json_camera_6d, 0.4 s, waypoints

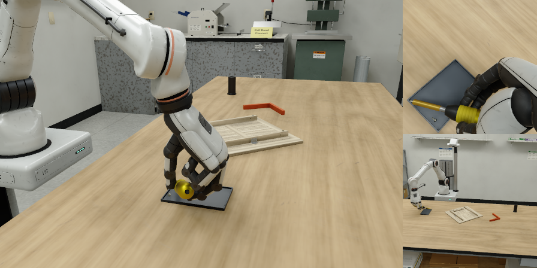R -40 109 719, -37 81 47, 93 35 13, 25, tips 21 44 176, 33 91 178, 9 90 178, -14 61 80, -31 59 73. Base. Camera 1167, -1 -94 -34
{"arm": {"position": [-0.040, 0.109, 0.719], "rotation": [0.059, -0.479, 0.876, 0.928, 0.349, 0.128], "gripper": 0.025, "thumb": [0.021, 0.044, 0.176], "index": [0.033, 0.091, 0.178], "middle": [0.009, 0.090, 0.178], "ring": [-0.014, 0.061, 0.080], "little": [-0.031, 0.059, 0.073]}, "base": [0.000, 0.000, 0.000]}

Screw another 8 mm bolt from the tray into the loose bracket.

{"arm": {"position": [-0.038, 0.096, 0.701], "rotation": [0.058, -0.476, 0.877, 0.929, 0.348, 0.128], "gripper": 0.010, "thumb": [0.024, 0.068, 0.169], "index": [0.032, 0.078, 0.175], "middle": [0.008, 0.077, 0.173], "ring": [-0.014, 0.062, 0.079], "little": [-0.031, 0.059, 0.073]}, "base": [0.000, 0.000, -0.001]}
